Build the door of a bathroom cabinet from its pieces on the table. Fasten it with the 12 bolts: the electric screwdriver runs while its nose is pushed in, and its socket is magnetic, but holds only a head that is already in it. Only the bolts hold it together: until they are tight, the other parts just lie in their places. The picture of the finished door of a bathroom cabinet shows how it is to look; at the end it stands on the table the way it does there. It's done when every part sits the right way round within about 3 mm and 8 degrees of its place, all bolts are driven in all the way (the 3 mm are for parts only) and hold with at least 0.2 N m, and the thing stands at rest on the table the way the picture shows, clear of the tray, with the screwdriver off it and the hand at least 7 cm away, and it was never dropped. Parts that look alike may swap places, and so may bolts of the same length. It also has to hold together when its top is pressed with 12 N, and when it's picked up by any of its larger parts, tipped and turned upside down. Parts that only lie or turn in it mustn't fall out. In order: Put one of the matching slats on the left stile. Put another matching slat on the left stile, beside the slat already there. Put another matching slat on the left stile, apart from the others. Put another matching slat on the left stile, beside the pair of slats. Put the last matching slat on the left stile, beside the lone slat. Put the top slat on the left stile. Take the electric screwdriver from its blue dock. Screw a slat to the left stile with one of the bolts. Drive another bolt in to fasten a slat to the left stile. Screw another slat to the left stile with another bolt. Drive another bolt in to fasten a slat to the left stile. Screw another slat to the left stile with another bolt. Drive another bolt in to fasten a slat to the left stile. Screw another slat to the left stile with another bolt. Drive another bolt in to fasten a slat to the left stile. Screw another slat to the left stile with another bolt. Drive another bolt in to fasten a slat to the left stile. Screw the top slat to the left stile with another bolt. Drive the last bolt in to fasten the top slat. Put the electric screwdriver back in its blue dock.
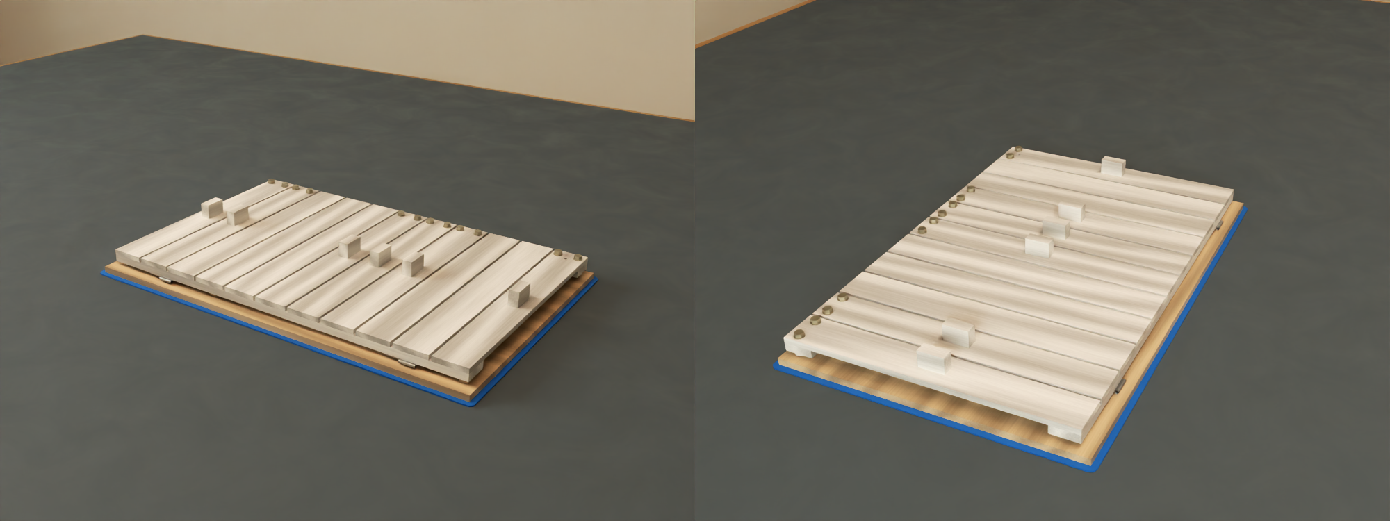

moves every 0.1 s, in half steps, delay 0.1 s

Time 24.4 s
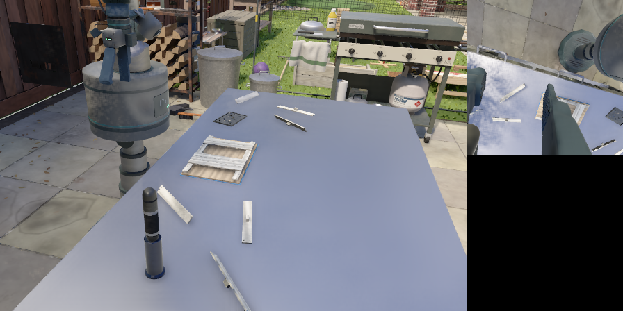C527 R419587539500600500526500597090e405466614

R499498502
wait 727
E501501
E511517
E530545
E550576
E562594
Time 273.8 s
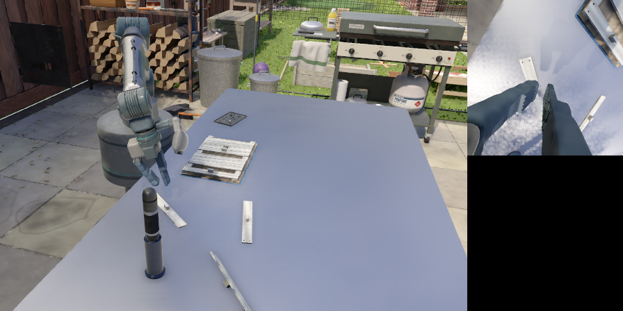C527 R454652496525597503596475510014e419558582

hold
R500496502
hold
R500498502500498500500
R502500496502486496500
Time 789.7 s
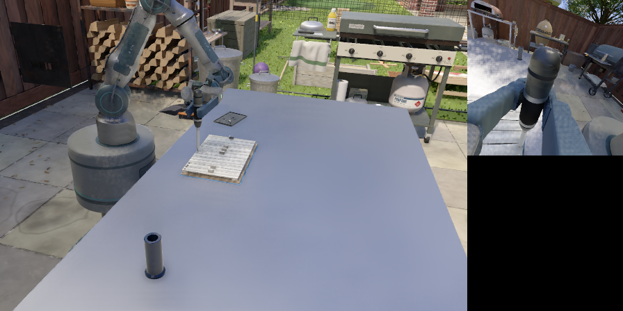C527 R465622567460526412409500542026e431532615

R500508500
R497502499
hold
hold
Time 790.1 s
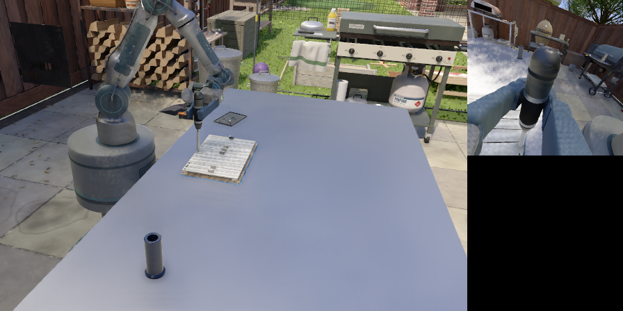C527 R466624567460526412409500542026e433533615

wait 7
R497498499
R497502499
R497504499
R498506501
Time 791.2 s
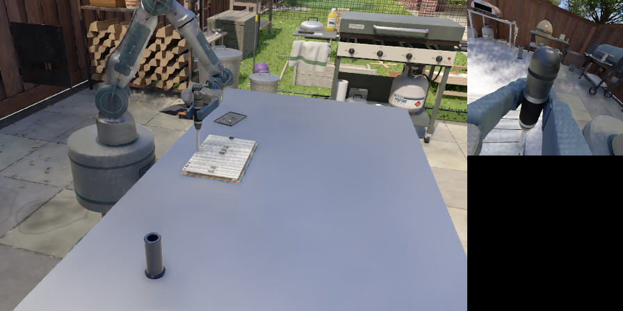C527 R465625567460526412409500541026e433533615

R498506501
R498508501
hold
hold
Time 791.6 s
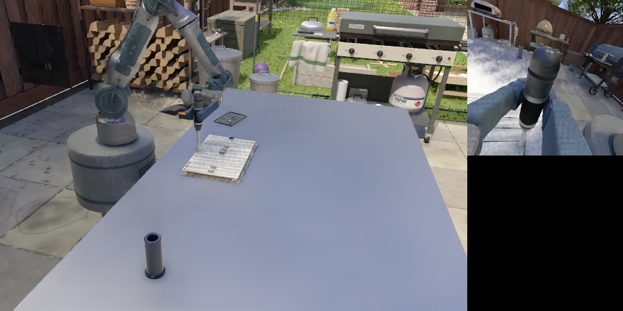C527 R465626567460526412409500541026e434534615

hold
R500504500
hold
hold
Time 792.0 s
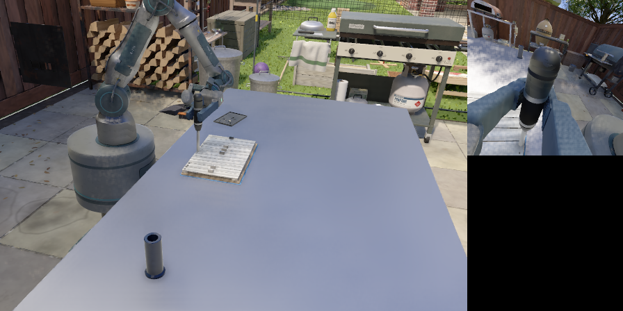C527 R466626567460526412409500542026e435534615

hold
R497504499
hold
R497504499
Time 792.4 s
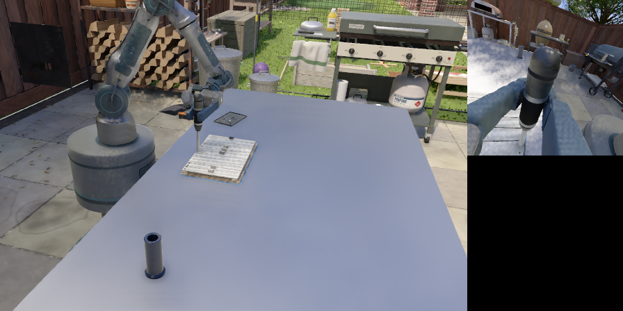C527 R466626567460526412409500541026e435534615

hold
hold
hold
R497504499
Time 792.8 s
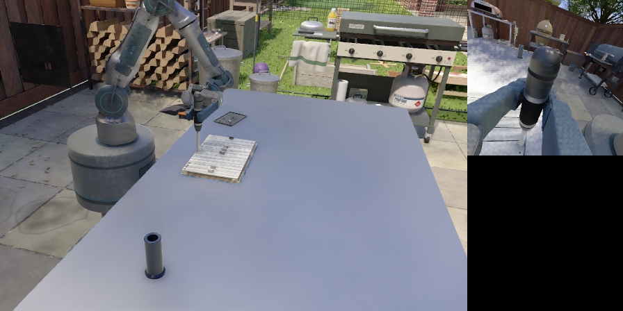C527 R465626567460526412409500541026e435534615

hold
R498504501
hold
R500506500
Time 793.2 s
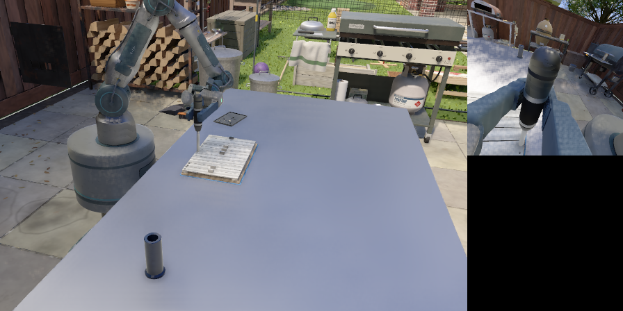C527 R465626567460526412409500542026e435534615

hold
hold
hold
hold
